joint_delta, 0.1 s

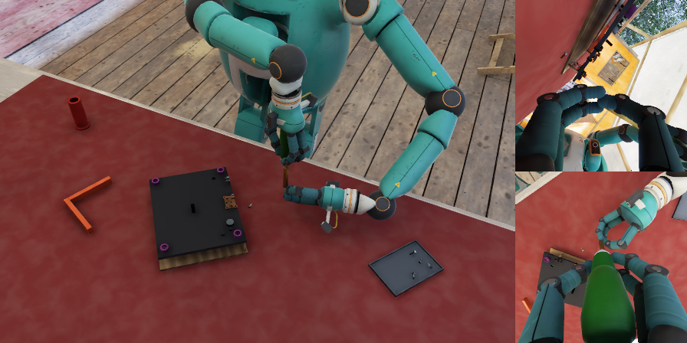R joints 109 -7 -66 39 88 -93 1, 438 215 220, -2 1 -100, 39 92 0, 17, tips 0 -17 145, 12 21 146, -12 13 146. L joints 28 62 -47 80 -6 60 -89, 434 218 93, 26 -97 0, 58 15 80, 0, tips 0 4 128, 12 -3 130, -12 -3 130. Torso joints 475. Base. Camera 1147 494 918, -64 -31 -70, -44 90 1

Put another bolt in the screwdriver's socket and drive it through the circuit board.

R509503484504519503685485t500521490i500475489m500491496 L500501501501500499500500t500496498i500504498m500503498
